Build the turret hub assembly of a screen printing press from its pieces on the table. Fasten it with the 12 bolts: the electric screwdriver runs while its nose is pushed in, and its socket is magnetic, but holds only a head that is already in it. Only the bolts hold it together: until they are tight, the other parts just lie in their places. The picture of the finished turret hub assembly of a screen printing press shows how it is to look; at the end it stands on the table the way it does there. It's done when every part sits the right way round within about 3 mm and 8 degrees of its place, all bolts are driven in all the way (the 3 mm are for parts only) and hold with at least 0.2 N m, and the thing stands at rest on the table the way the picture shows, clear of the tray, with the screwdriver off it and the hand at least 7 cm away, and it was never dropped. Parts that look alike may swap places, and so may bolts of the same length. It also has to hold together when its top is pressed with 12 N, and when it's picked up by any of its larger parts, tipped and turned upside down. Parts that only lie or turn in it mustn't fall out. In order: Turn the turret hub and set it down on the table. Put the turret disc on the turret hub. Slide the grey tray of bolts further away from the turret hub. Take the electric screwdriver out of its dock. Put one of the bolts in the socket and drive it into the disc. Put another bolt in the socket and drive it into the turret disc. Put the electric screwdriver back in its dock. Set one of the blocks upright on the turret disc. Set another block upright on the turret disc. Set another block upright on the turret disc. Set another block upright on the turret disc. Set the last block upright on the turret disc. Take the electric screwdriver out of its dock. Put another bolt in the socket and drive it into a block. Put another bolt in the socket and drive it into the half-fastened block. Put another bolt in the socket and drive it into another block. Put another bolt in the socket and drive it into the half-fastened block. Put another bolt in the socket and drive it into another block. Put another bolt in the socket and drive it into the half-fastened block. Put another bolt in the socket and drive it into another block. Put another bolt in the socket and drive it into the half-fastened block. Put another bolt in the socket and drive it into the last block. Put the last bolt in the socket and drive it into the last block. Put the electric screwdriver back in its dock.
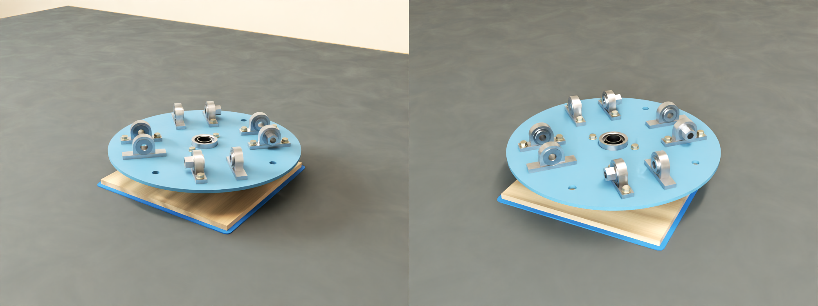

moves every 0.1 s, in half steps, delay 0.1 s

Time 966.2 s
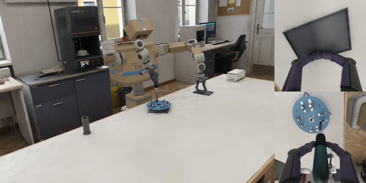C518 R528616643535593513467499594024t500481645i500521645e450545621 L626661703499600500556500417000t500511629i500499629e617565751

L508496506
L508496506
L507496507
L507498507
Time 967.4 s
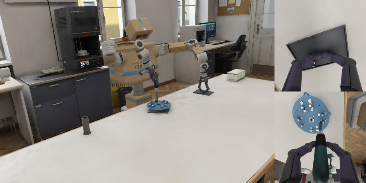C518 R528616643535593513467499594024t500481645i500521645e450545621 L632661707499600499556500417000t500512629i500499629e618566754

L500480503t500500501i500492501
L497476500i500490502
L496476501t500501501
L496478501
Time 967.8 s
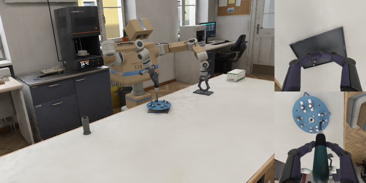C518 R528616643535593513467499594024t500481645i500521645e450545621 L632658708499600499556500417002t500511630i500493630e618564755

L497482500i500498500
hold
hold
L497498503
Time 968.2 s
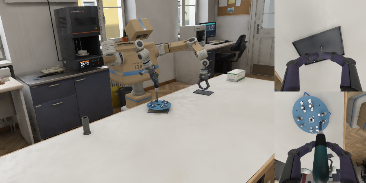C518 R528616643535593513467499594024t500481645i500521645e450545621 L632655708499600499556500417007t500512630i500489631e618562756

hold
hold
hold
hold
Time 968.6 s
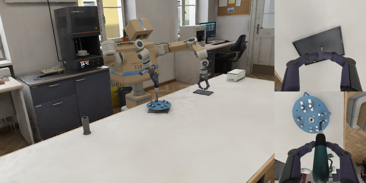C518 R528616643535593513467499594024t500481645i500521645e450545621 L632655708499600499556500417007t500512630i500488631e618562756

hold
hold
hold
hold
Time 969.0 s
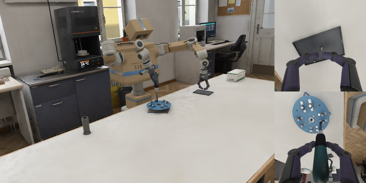C518 R528616643535593513467499594024t500481645i500521645e450545621 L632655708499600499556500417007t500512630i500488631e618562756

hold
hold
hold
hold
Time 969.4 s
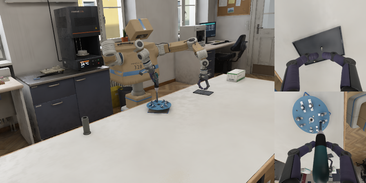C518 R528616643535593513467499594024t500481645i500521645e450545621 L632655708499600499556500417007t500512630i500488631e618562756

hold
hold
hold
hold
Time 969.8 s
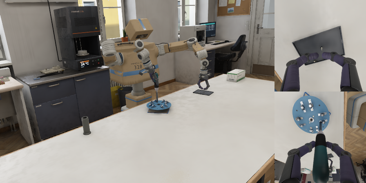C518 R528616643535593513467499594024t500481645i500521645e450545621 L632655708499600499556500417007t500512630i500488631e618562756

hold
hold
hold
hold
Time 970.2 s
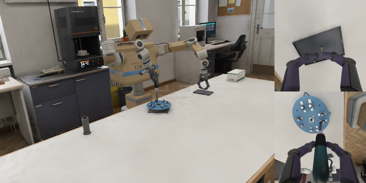C518 R528616643535593513467499594024t500481645i500521645e450545621 L632655708499600499556500417007t500512630i500488631e618562756

hold
hold
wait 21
L500502500500496500500
L500514497500492500500
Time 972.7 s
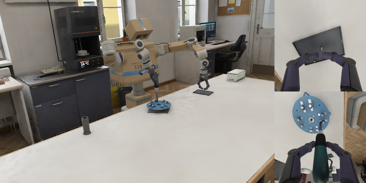C518 R528616643535593513467499594024t500481645i500521645e450545621 L632655708499600499557500418007t500512630i500488631e618562756

L500522494500488500500
L502520496499490499500
L500514497499494499500
L499510499500496500500
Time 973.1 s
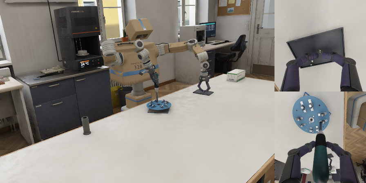C518 R528616643535593513467499594024t500481645i500521645e450545621 L633660707499600499562500422007t500512630i500488631e618565754

L497508500
L499506501
L499504501
hold
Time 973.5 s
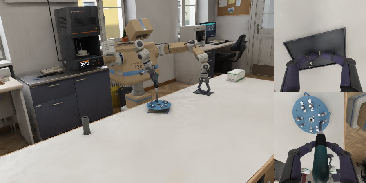C518 R528616643535593513467499594024t500481645i500521645e450545621 L633662706499600499563500422007t500512630i500488630e617567753

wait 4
L497500503i500500501
L498500504
L498500507501500499500
hold
hold
Lt500496501i500504501
hold
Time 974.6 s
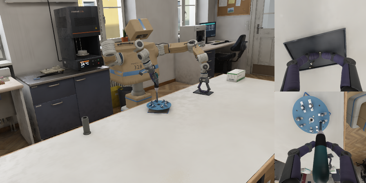C518 R528616643535593513467499594024t500481645i500521645e450545621 L633662707499600500563500422006t500512630i500489630e618567753

Lt500496500i500505500
L500502503t500496500i500504500
Lt500500499i500502499
Lt500499498i500505497
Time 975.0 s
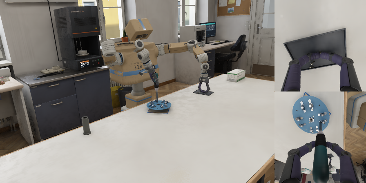C518 R528616643535593513467499594024t500481645i500521645e450545621 L633662707499600500563500422000t500507630i500493630e617567753

hold
L499498501t500498499
L497494503i500504499
L497490503
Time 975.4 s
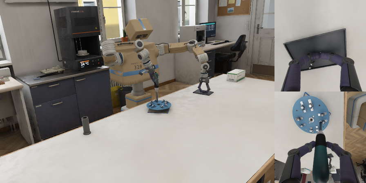C518 R528616643535593513467499594024t500481645i500521645e450545621 L633662707499600500563500422000t500508629i500494630e617567753

L499486501t500497499i500504498
L499482501
L497482503
L497488503
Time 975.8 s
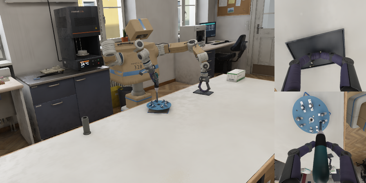C518 R528616643535593513467499594024t500481645i500521645e450545621 L633660707499600500563500422000t500508629i500494630e618566753

hold
hold
hold
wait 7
R499494501 L497492503
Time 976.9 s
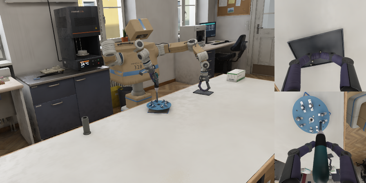C518 R528616643535593513467499594024t500481645i500521645e450545621 L633659707499600500563500422000t500508629i500494630e618565754

R499492501 L496486501497498500500
R499484501 L493478498496492501500
R497476503 L490474495494486503500
R500466503 L485474492491476505500
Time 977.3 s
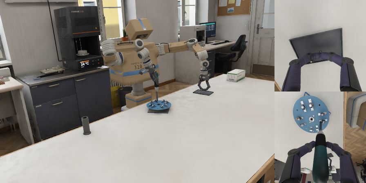C518 R528614643535593513467499594024t500481645i500521645e450544621 L632656706499600498566499425000t500508629i500494630e618564755

R506460503 L479476489488466508500
R515454505 L474482486487460509500
R524452508 L469488485485454511500
R536460510 L470492482484452512500
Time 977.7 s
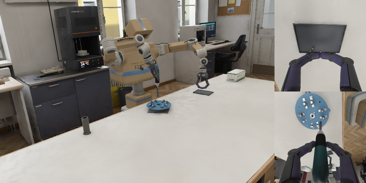C518 R530606644535593514467499594024t500481645i500521645e451540623 L628652703495599488583498445000t500508629i500494630e619564760

R548470513 L470490482482452513500
R557478518 L470492482484454515500
R562480519500500500500 L470492482482454516500
R560484518 L468492483484454518500
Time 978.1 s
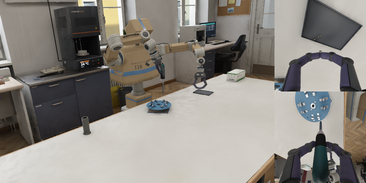C518 R542601647535593514467499594024t500481645i500521645e461536628 L621651699492596474597502478000t500508629i500494630e621567767

R560486518 L468490483484456521500
R559486516 L467490482485456522500
R553484513 L467492482486456524500
R546486515499500499500 L465492480485456525500
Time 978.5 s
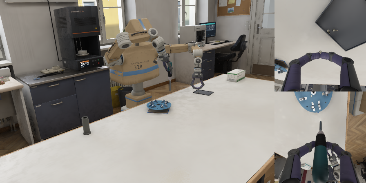C518 R555598650534593514467498594024t500481645i500521645e474535635 L615650695489591460598516510000t500508629i500494630e622572774

R539488513 L467492479486458526500
R528490510 L468492480488460528500e501514516
R518492505e520498522 L467492479486460529500
R508494503 L468492480487460531500
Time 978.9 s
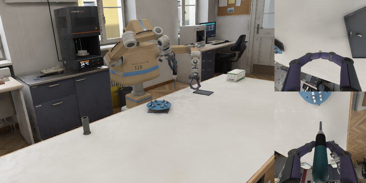C518 R564597653534593514466499594024t500481645i500521645e483534643 L608649690486584448585538538000t500508629i500494630e622575778

R503492503 L470490482486462532500
L468496483487462533500
L471492480487464533500
L470492482489466535500
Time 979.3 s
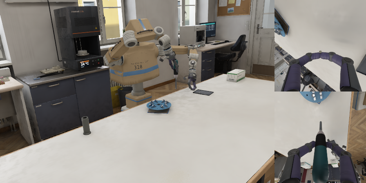C518 R565596653535593513466499594024t500481645i500521645e484533645 L601648685484575436559560555000t500507629i500494630e622579782

L468492483487466536500
L467492482489468538500
L467492482489470541500
L467492482489470541500
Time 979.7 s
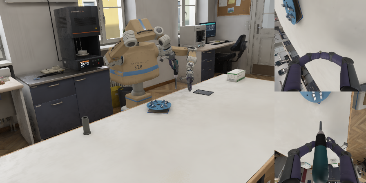C518 R565596653535593513467499594024t500481645i500521645e484533645 L594646681482565426525576560000t500507629i500494630e621584784

L467494482489470541500
L467492482488472543500
L468492480488474543500
L468492480490476542500
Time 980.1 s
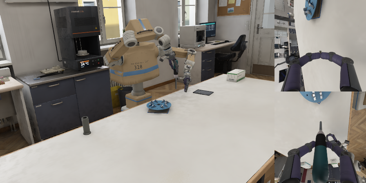C518 R565596653535593513467499594024t500481645i500521645e484533645 L588645676480552417486582555000t500507629i500494630e620591785

L468492480490478545500
L470494479491480546500
L470494479491482546500
L468492480488482546500
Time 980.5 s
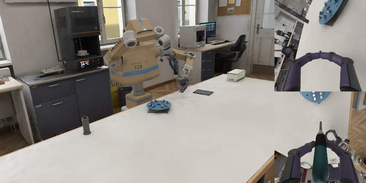C518 R565596653535593513467499594024t500481645i500521645e484533645 L581643671478540411451575545000t500507629i500494630e618598784

L467492482490482548500
L468492480491486546500e484536485
L467492479491488549500
L468492480490488551500
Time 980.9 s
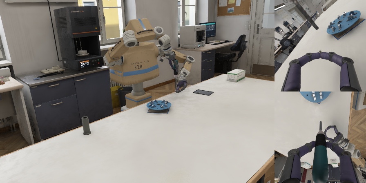C518 R565596653535593513467499594024t500481645i500521645e484533645 L575641666478525406423554533000t500507629i500494630e614607782

L470492482491490549500i500505497
L470494482492492548500
L470494482492494548500
L472494479493494542500e474536478
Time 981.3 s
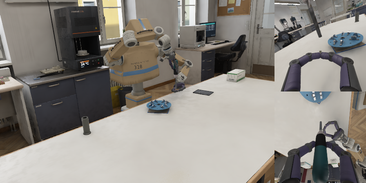C518 R565596653535593513467499594024t500481645i500521645e484533644 L569640662477511403406523525000t500507629i500494630e609616779

L475496476493494537500
L480498475493496525500
L483496475497498517500
L487498480500498508500
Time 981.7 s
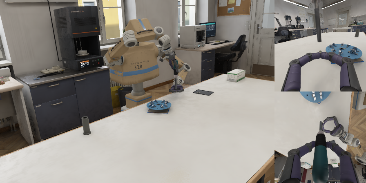C518 R565596653535593513467499594024t500481645i500521645e484533645 L565639657479501402402501521000t500507629i500494630e603623774

L491498484
L495498488
L496496493
L497496497500500500500
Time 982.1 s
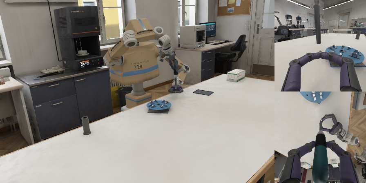C518 R565596653535593513467499594024t500481645i500521645e484533645 L564639653479500402402499521000t500507629i500494630e601625771

L497498500
hold
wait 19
L500490500499500496500
L503480500498500491500
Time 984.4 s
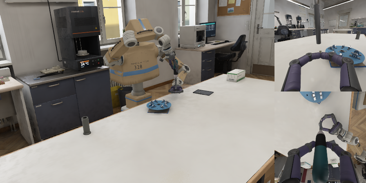C518 R565596653535593513467499594024t500481645i500521645e484533645 L564639653479500402402499521000t500507629i500494630e601625770

L503478500496500484500
L500482500495500477500
L499484501493500469500
L499488501491500464500e512486492
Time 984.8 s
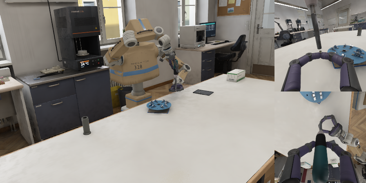C518 R565596653535593513467499594024t500481645i500521645e484533645 L564635653480500402403513520000t500507629i500494630e603623770

L500492500494500473500t500499500
L500494500
hold
L497496500499500499500t500498499
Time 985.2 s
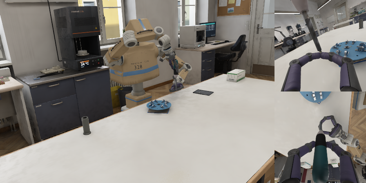C518 R565596653535593513467499594024t500481645i500521645e484533645 L565635653480500402406528520000t500507630i500495630e604621770

hold
hold
hold
hold
L497496503500500497500
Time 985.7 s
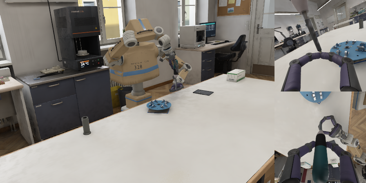C518 R565596653535593513467499594024t500481645i500521645e484533645 L565634653480499402406529519000t500507630i500495630e604622769

L499494501498500489500
L500494500498500486500
L499494499499500490500
L497494500
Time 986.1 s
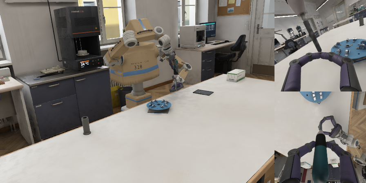C518 R565596653535593513467499594024t500481645i500521645e484533645 L565634653480500402408536519000t500507630i500495630e605621769

L499496501
L501496501
L501496499
L501496499501500507500
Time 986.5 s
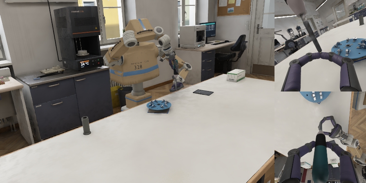C518 R565596653535593513467499594024t500481645i500521645e484533645 L565634653480500402409536519000t500507630i500495630e605621769

L497498500503500521500
L494498503507500534500
L491496502510500537500
L491496502510500537500
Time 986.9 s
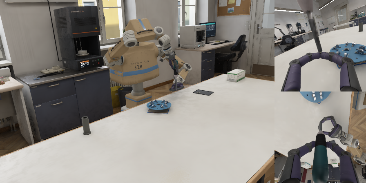C518 R565596653535593513467499594024t500481645i500521645e484533645 L565634653479500402404518520000t500507630i500495630e604622770

L493496501507500537500
L493496501507500534500
L494496503506500527500
hold
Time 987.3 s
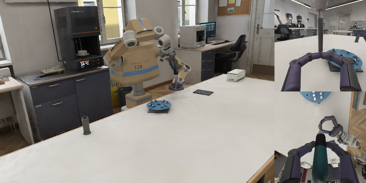C518 R565596653535593513467499594024t500481645i500521645e484533645 L564634653479500402403491521000t500507630i500495630e603623771

L497496500496500490500
L499496499494500479500e506490492
L499492499496500484500
L497490500
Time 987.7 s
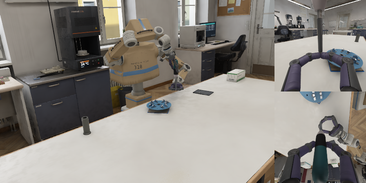C518 R565596653535593513467499594024t500481645i500521645e484533645 L564633653479500402402498521000t500507630i500494630e603623770

hold
Li500505496
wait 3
Ri500460478
hold
Lt500496498i500508494
L499498501t500493496i500513491
Lt500492495i500514489
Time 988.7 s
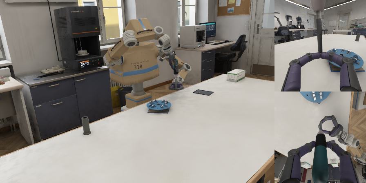C518 R565596653535593513467499594024t500481645i500521645e484533645 L564633653479500402402498521000t500507630i500494630e604622770

Li500515489
L496498501
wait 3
R496498501500510500500
R497498503500528500500
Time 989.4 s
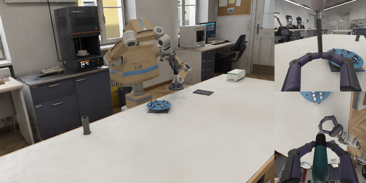C518 R565596653535593513467499594024t500481645i500521645e484533645 L564633653479500402402498521000t500507629i500494630e604622770

R497498503500540500500
R496498501500544500500
R496498501500544500500
R497496503499544499500
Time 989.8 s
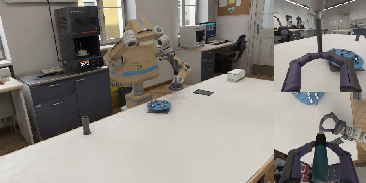C518 R565596653537593504492499600024t500481645i500521645e484533645 L564633653479500402402498521000t500507629i500494630e604622770

R497496503499544499500e509488524
R496496501500544500500
R496496501500534500500e510486526
R496496501500516500500
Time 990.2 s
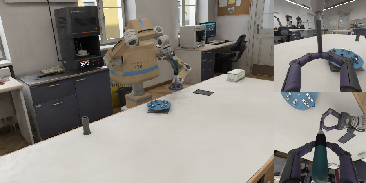C518 R565596653536593492525499597024t500481645i500521645e486531649 L564633653479500402402498521000t500507629i500494630e604623770

R494496500500494500500
R494496500500472500500
R496496498500458500500
R497496500500456500500
